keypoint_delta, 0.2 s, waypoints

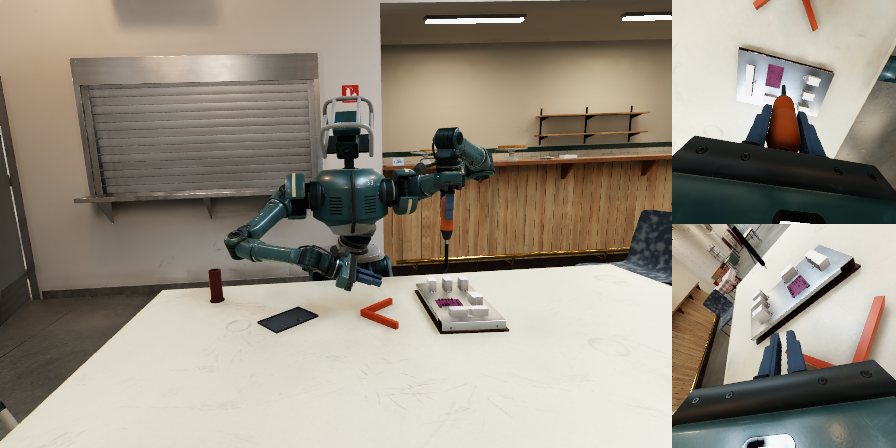R 109 375 1110, 93 36 5, -12 43 -89, 9. L 307 180 1091, -1 100 1, -1 -1 100, 34. Base. Camera 467, -1 18 98, 100 4 0

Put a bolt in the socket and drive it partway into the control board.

R474490486491525495474544502 L528515493501500466500500533 B500500500
